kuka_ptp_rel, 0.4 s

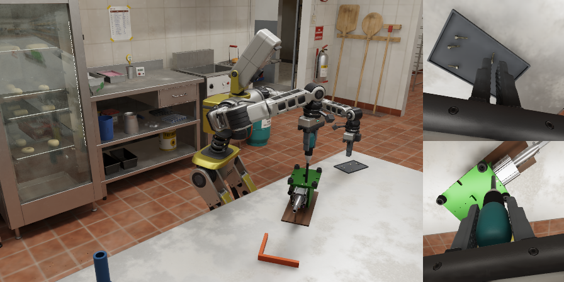R joints 115 47 -94 92 -72 103 -118, 455 -236 279, 0 0 -100, -27 -96 0, 35. L joints 76 49 -78 79 -99 89 23, 517 307 63, 0 0 -100, 11 99 0, 8. Torso joints 329. Base. Camera 799 -1554 798, -47 81 -35, 86 51 -1

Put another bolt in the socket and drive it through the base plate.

R: PTP_REL {A1 -0.35, A2 0.19, A3 -0.10, A4 0.32, A5 -0.25, A6 -0.37, A7 0.03}
R: GRIP(25.0)
L: GRIP(9.2)
